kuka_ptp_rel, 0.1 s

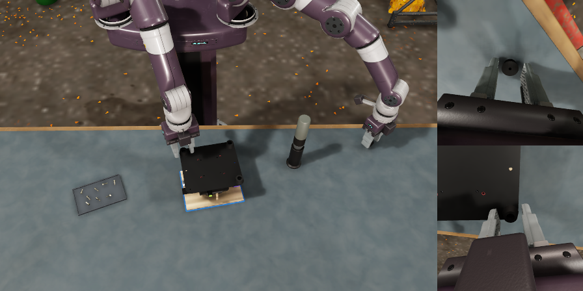R joints -29 45 21 86 0 28 8, 439 20 126, 0 0 -100, 34 -94 0, 36. L joints 57 76 14 48 0 42 -23, 339 627 24, -1 0 -100, -57 82 0, 36. Torso joints 764. Base. Camera 1145 117 1101, -59 1 -81, 2 100 -1

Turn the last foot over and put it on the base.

L: PTP_REL {A1 0.01, A2 0.25, A3 -0.12, A4 -0.22, A5 0.00, A6 0.08, A7 -0.01}
